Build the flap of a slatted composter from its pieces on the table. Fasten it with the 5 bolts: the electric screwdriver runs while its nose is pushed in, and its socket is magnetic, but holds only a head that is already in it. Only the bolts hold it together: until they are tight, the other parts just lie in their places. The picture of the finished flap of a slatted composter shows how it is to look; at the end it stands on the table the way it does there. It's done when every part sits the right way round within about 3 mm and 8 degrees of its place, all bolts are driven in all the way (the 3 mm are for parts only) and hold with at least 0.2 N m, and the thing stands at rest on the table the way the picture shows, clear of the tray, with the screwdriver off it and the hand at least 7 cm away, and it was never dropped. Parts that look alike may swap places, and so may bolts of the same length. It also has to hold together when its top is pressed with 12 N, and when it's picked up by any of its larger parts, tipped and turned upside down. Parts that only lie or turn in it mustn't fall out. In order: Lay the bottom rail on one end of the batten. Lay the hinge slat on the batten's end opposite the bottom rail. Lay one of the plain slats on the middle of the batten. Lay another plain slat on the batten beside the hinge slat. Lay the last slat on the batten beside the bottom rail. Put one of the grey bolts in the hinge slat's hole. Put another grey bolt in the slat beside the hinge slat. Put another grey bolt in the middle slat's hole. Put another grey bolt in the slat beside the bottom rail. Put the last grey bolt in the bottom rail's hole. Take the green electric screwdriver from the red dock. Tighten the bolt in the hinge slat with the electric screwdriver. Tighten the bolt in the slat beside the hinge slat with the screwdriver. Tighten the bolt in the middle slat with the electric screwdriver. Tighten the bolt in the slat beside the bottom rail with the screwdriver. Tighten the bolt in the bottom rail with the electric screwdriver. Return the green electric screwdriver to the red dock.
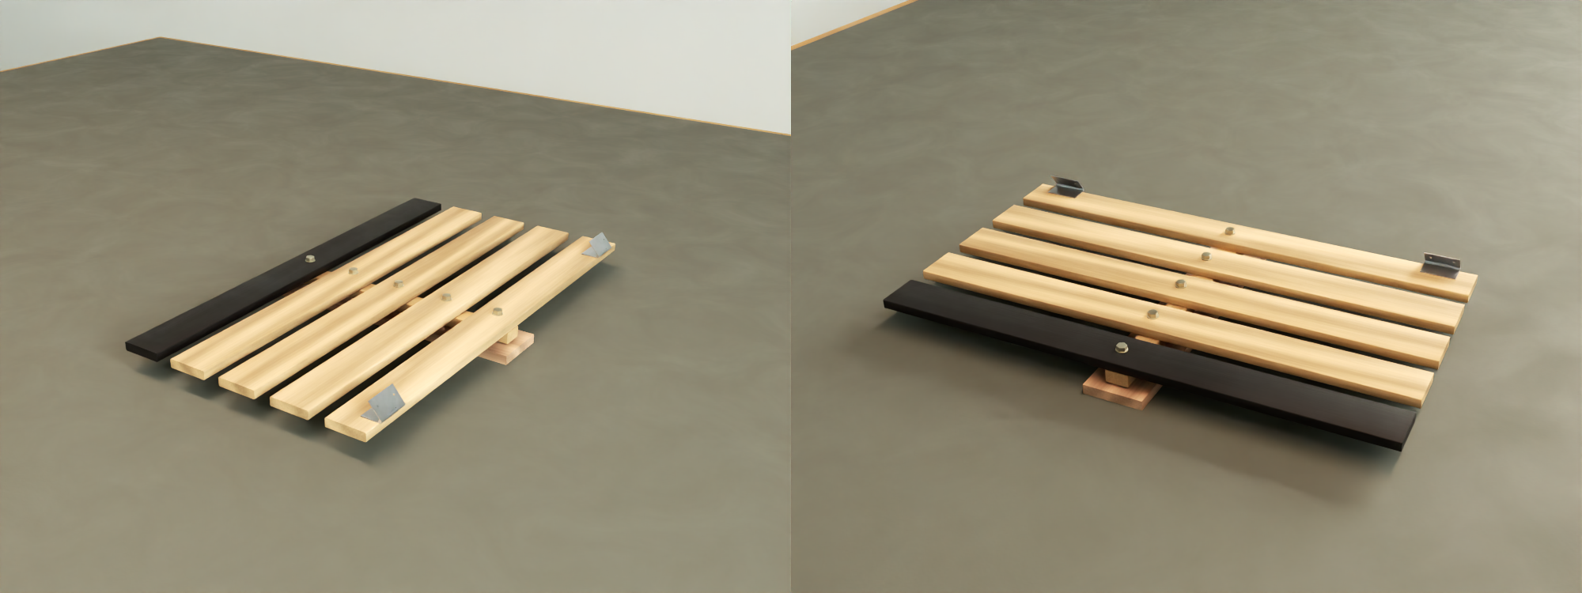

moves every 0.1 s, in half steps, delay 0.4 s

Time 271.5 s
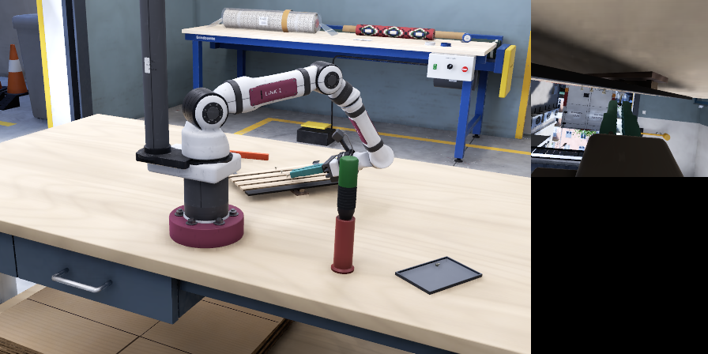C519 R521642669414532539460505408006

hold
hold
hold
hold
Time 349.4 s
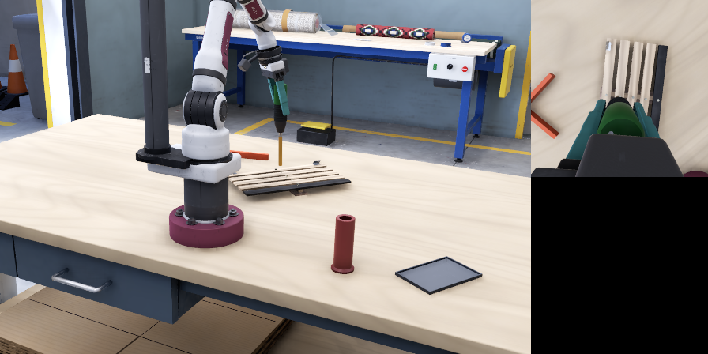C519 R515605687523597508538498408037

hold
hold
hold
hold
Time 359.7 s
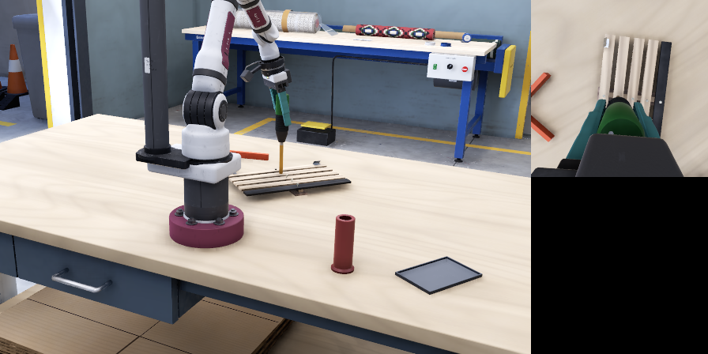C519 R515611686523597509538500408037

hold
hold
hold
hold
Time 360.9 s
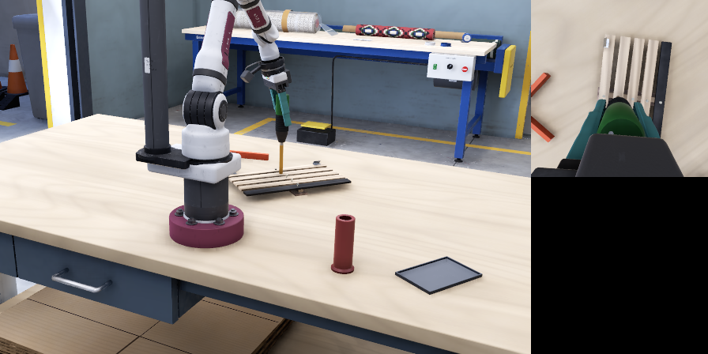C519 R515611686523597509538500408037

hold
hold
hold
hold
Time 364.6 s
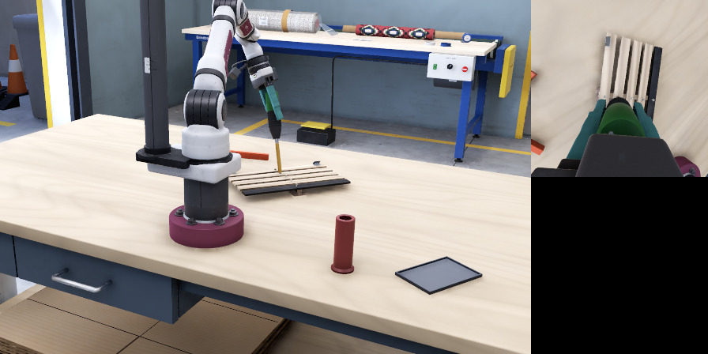C519 R510612699535590474536462415037

R500490503
R500490500
hold
R500496500
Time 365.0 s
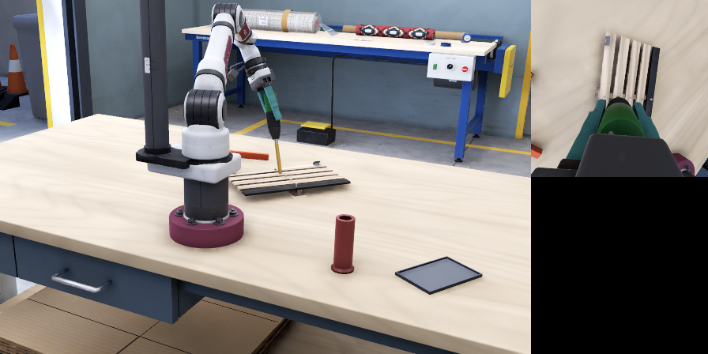C519 R510613701537588471535458416037

hold
hold
hold
hold
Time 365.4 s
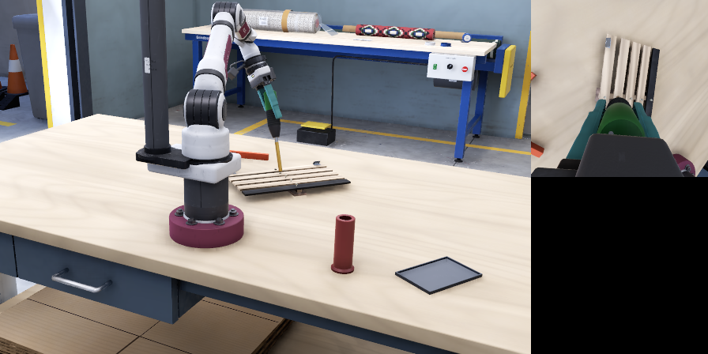C519 R510612701537589472535459416037

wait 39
R500496500
R503490497501500501500
R504482490506500503500
R507474476513500504500
R513470459518500507500
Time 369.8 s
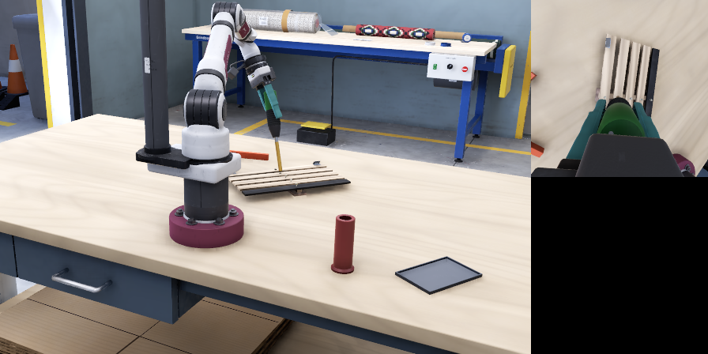C519 R510612701537589472535459416037

R519472445524500510500
R523478435528502512500
R525486431528502512500
R523490435525500512500
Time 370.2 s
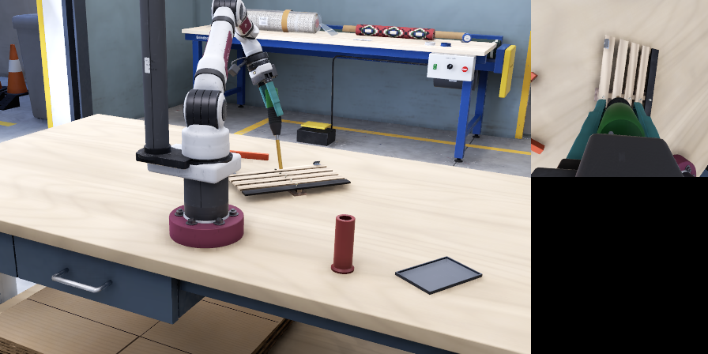C519 R511608697535591478536466413037

R520494446521500510500
R517500461517502506500
R510504476510502504500
R503506489504500501500
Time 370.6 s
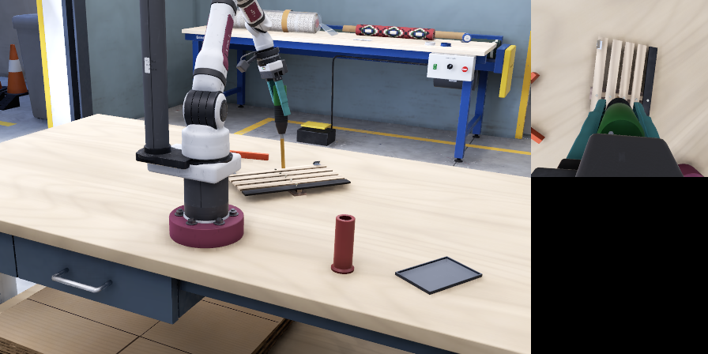C519 R516605684527596498538488408037

R499506496
R499504499
R499502499
hold
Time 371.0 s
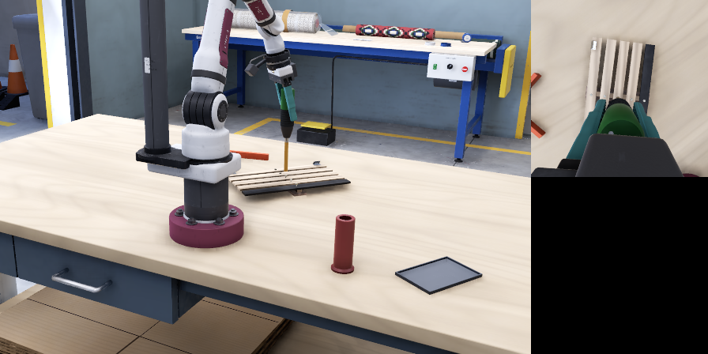C519 R519605677523597509537500407037

R500500500
hold
hold
hold
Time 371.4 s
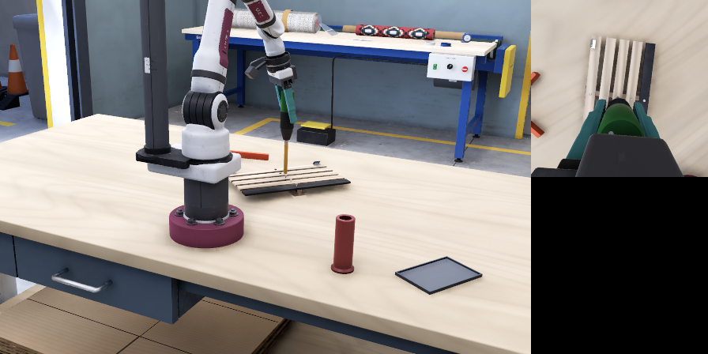C519 R518607676523597509538500407037

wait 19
R504498499
R510498499
R513500496
R511502494
R507504496
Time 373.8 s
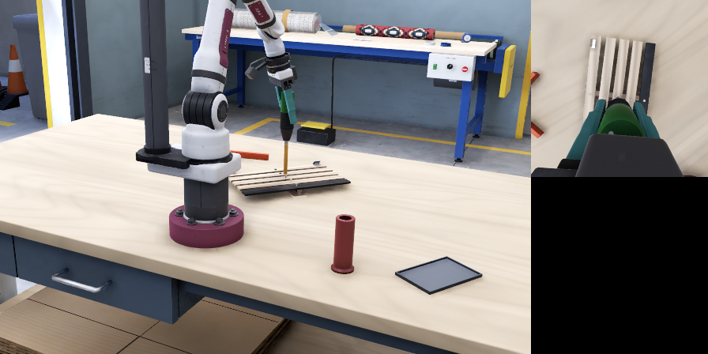C519 R519607677523597509538500407037

R503504497
R500504500
R499502501
R497500503
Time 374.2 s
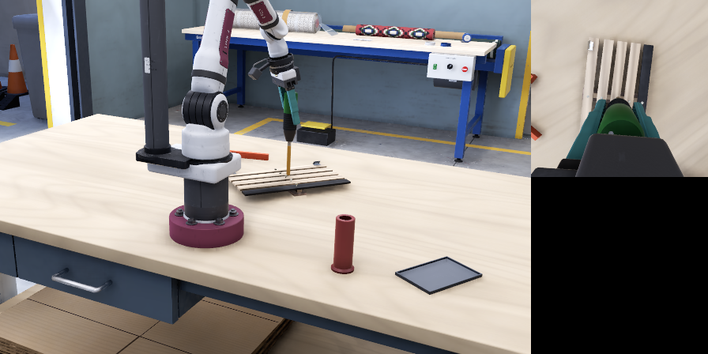C519 R521607676523597509538500407037

hold
R497496500
R497496500
hold
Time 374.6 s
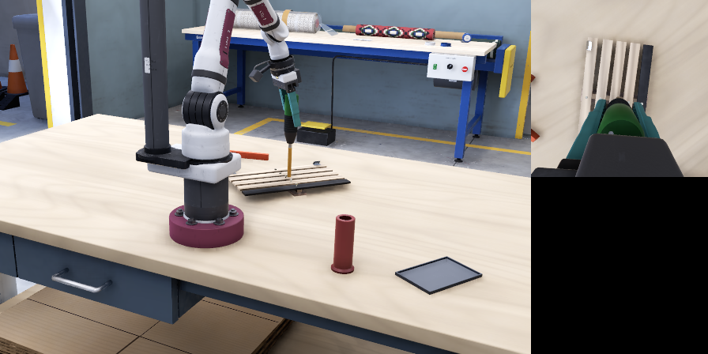C519 R521609676523597509538500407037

R499498501
R500498500
R501496499
R501494499
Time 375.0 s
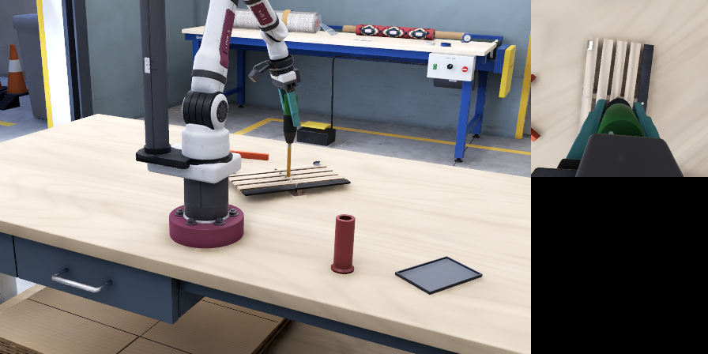C519 R521608676523597509538500407037

R499490501
R494490503
R491492506
R490494507
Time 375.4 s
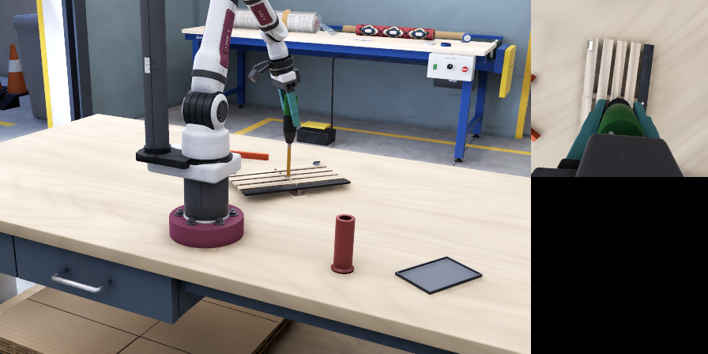C519 R521608676523597509538500407037

R493498507
hold
hold
hold
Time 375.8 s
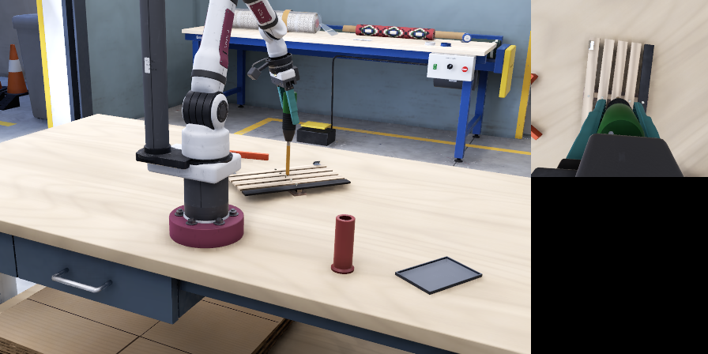C519 R519607677523597509538500407037

hold
hold
hold
hold
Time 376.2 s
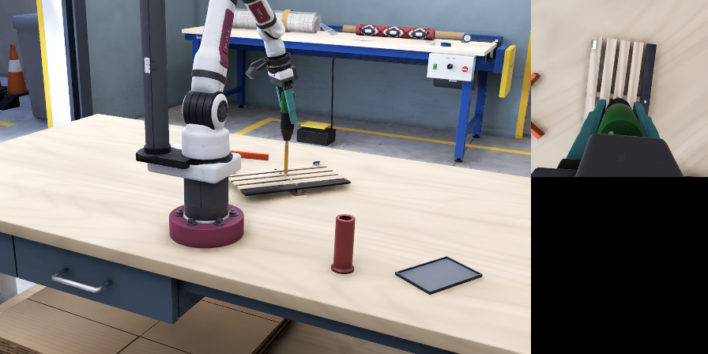C519 R519607677523597509538500407037

hold
hold
hold
hold
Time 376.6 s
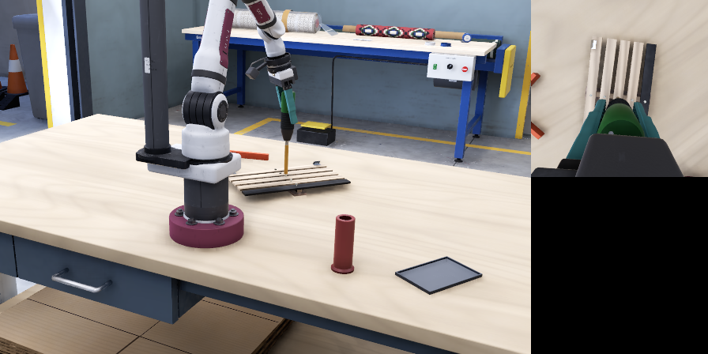C519 R519607677523597509538500407037

hold
hold
hold
hold
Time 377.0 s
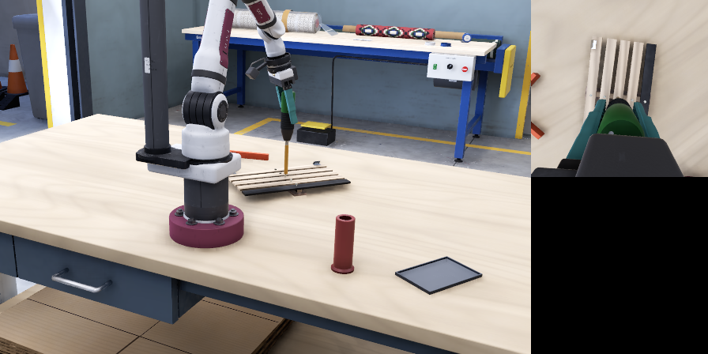C519 R519607677523597509538500407037

hold
hold
hold
hold
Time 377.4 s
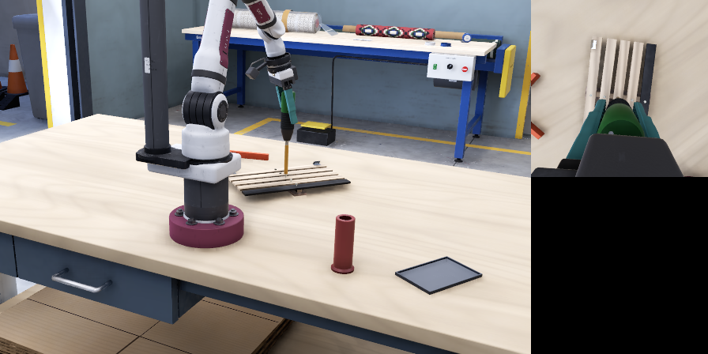C519 R519607677523597509538500407037

hold
hold
hold
hold
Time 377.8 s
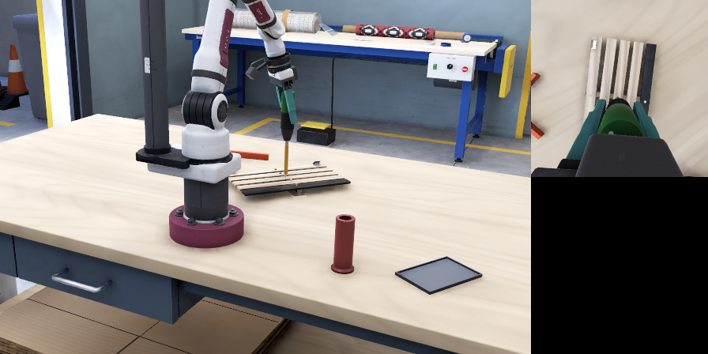C519 R519607677523597509538500407037

hold
hold
hold
R499498499
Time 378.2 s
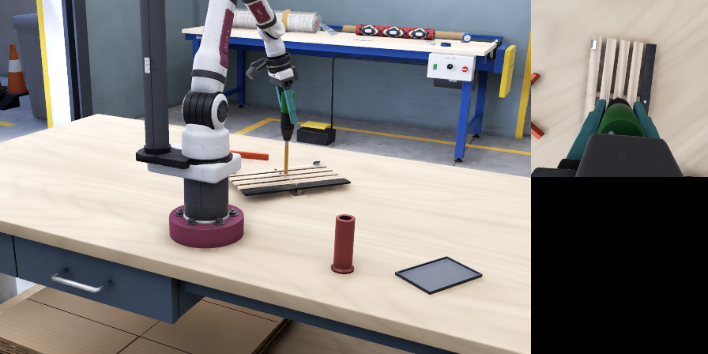C519 R519607677523597509538500407037

R499500499
R497502500
R497504500
R499504499
R500502500
R500504500
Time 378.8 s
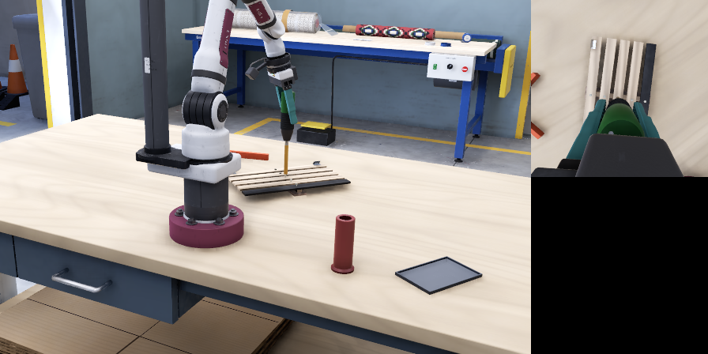C519 R519607677523597509538500407037

R500506500
R501510499
R500510500
hold
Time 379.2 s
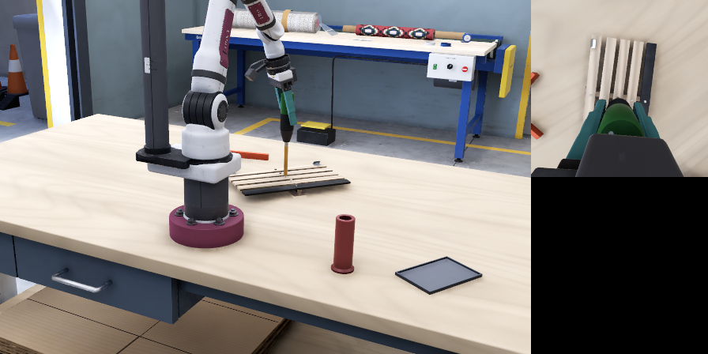C519 R519608677523597509538500407037

hold
R499504499500500503500
hold
hold
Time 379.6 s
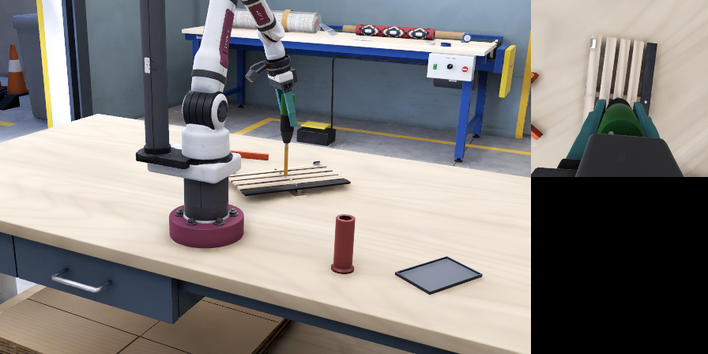C519 R519609677524597509538500407037

hold
hold
hold
hold
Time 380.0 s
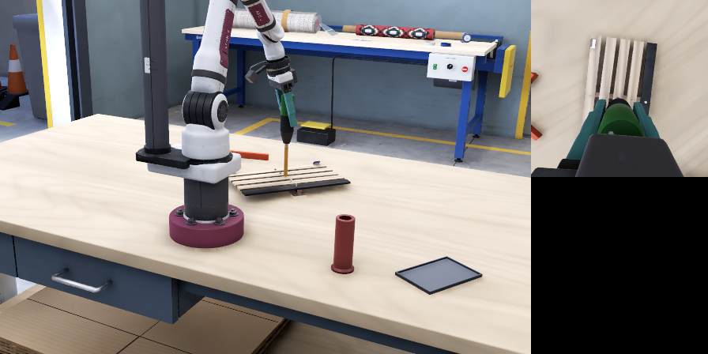C519 R519609677524597509538500407037

hold
hold
hold
hold
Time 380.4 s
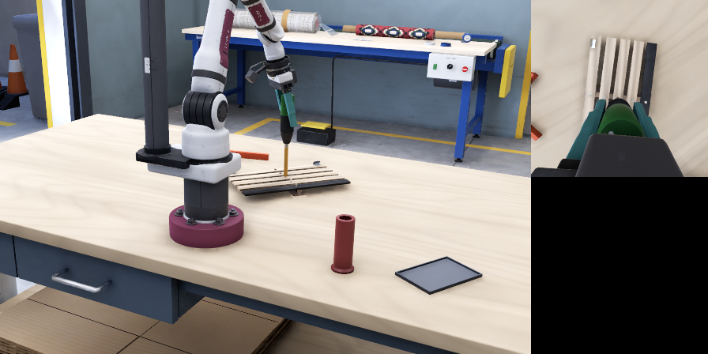C519 R519609677523597509538500407037

hold
hold
hold
hold
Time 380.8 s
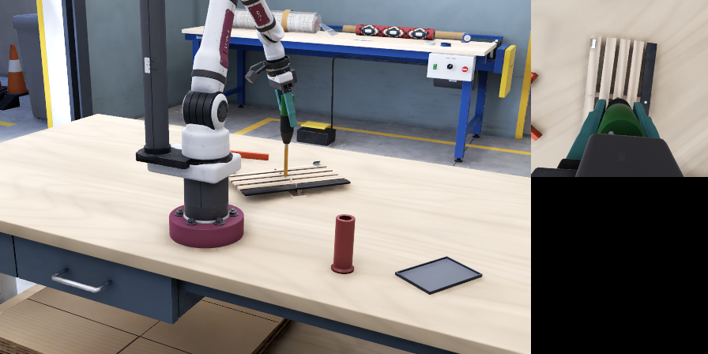C519 R519609677523597509538500407037

hold
hold
hold
hold
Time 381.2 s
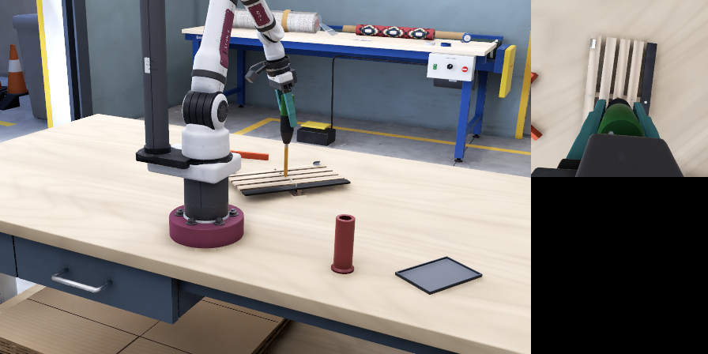C519 R519609677523597509538500407037

hold
hold
hold
hold
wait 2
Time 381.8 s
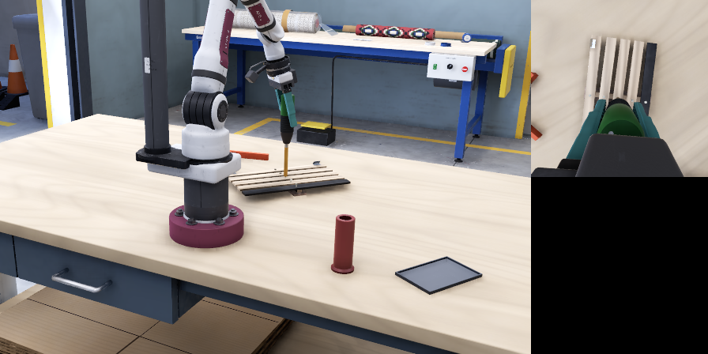C519 R519609677523597509538500407037

hold
hold
hold
hold
hold
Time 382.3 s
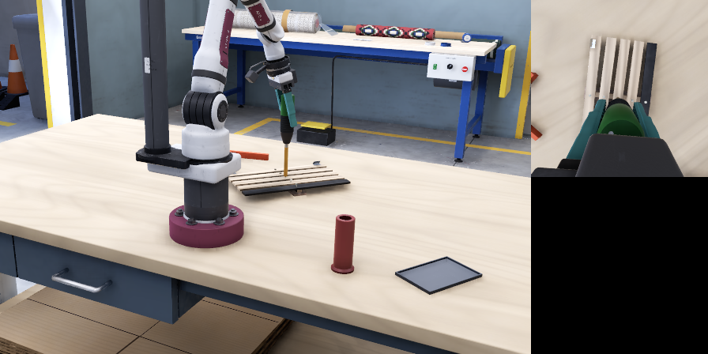C519 R519609677523597509538500407037

hold
hold
hold
hold
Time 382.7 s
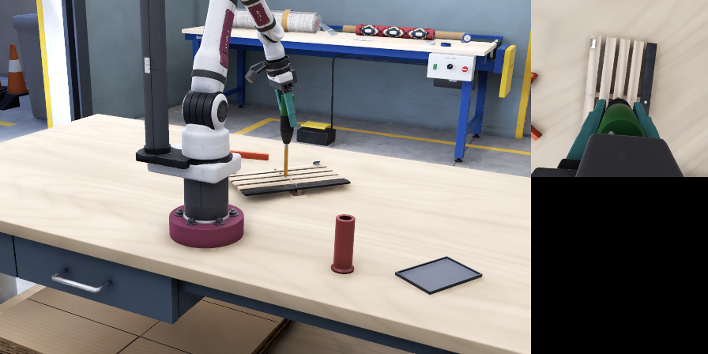C519 R519609677523597509538500407037

hold
hold
hold
hold
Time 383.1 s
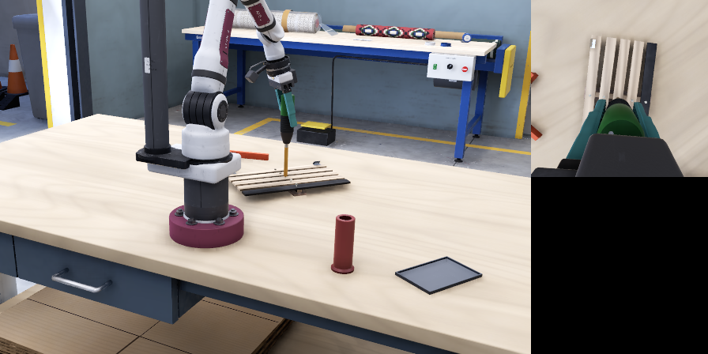C519 R519609677523597509538500407037

hold
hold
hold
hold
hold
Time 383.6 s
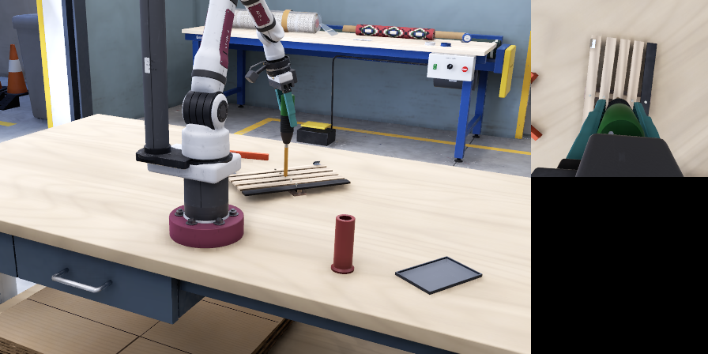C519 R519609677523597509538500407037

hold
hold
hold
R499506499
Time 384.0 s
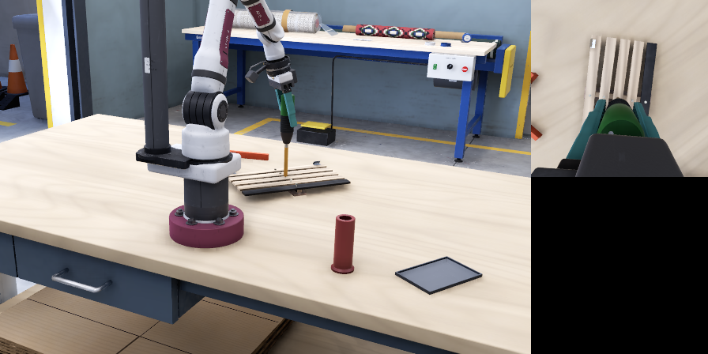C519 R519609677523597509538500407037

R499514499
R499520499
R499520499
R499520499
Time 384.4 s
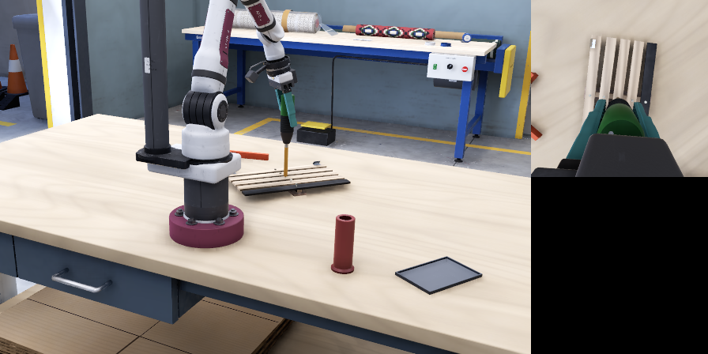C519 R519609677523597509538500407037

R499522499
hold
R499522499
hold
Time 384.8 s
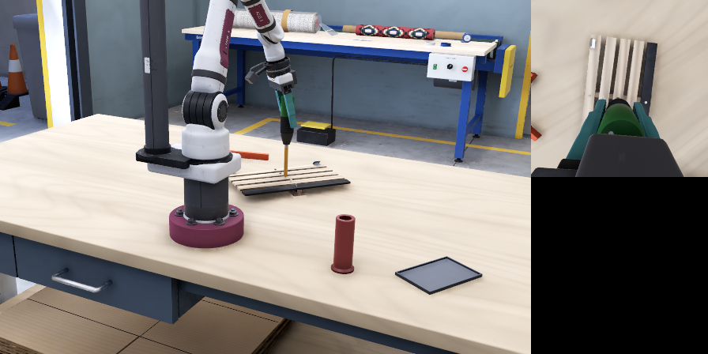C519 R519610677523597509538500407037

R500522500
hold
hold
R500522497
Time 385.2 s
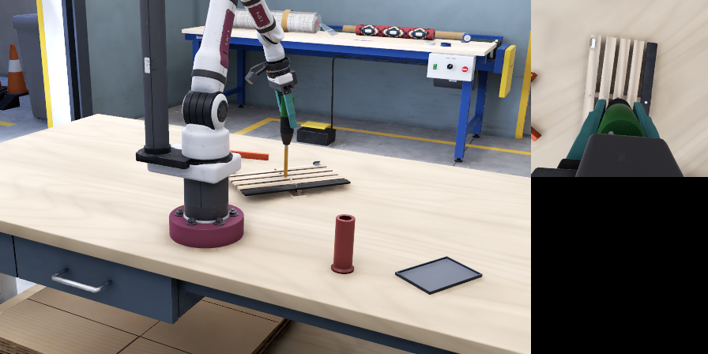C519 R519610677523597509538500407037

hold
R499524499
hold
hold
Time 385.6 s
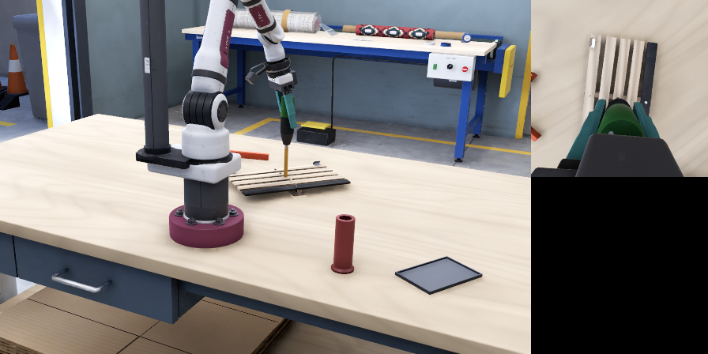C519 R519610677523597509538500407037

hold
hold
hold
hold
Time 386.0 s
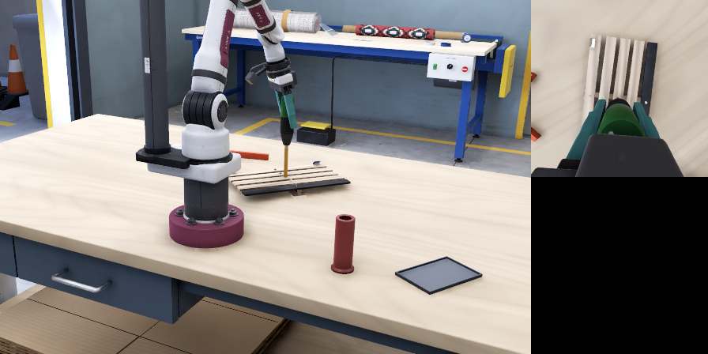C519 R519610677523597509538499407037

R501522499
hold
R500522500
R500522500
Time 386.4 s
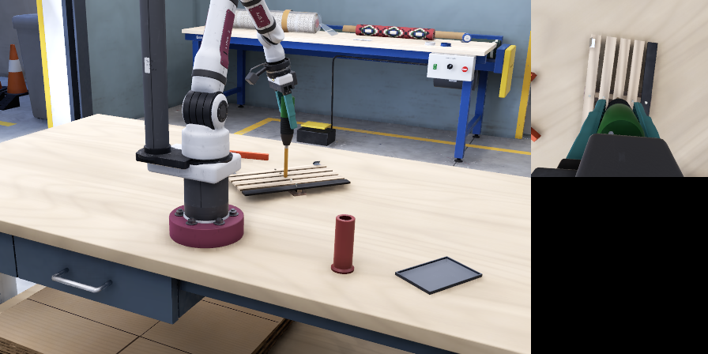C519 R519610677523597509538500407037

hold
hold
hold
hold
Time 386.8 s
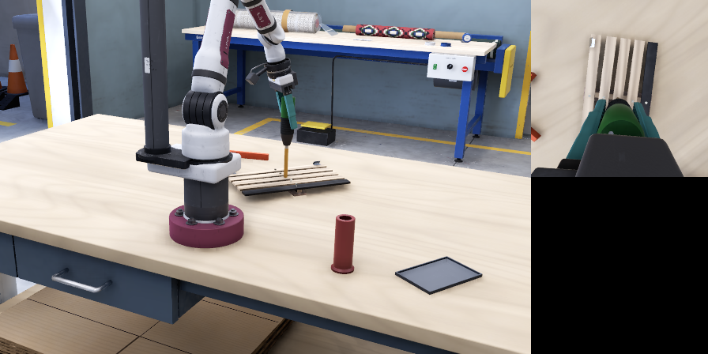C519 R519611677523597509538499407037

hold
hold
hold
hold
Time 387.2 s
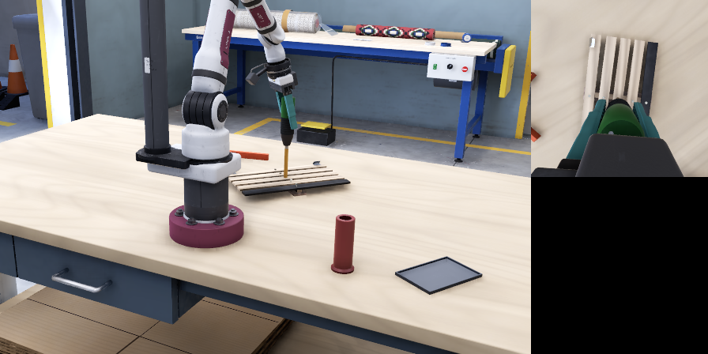C519 R519611677523597509538499407037

hold
hold
hold
hold
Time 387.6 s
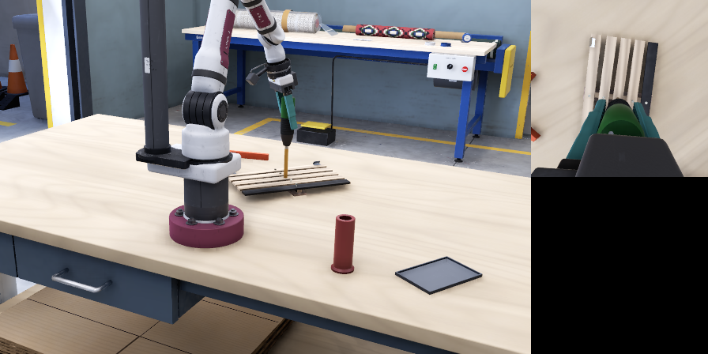C519 R519611677523597509539499408037

hold
hold
hold
hold
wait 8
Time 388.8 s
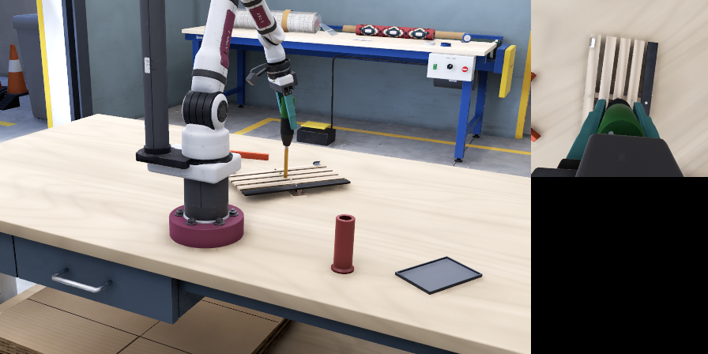C519 R519611677523597509538499407037

hold
hold
hold
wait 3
R500516500
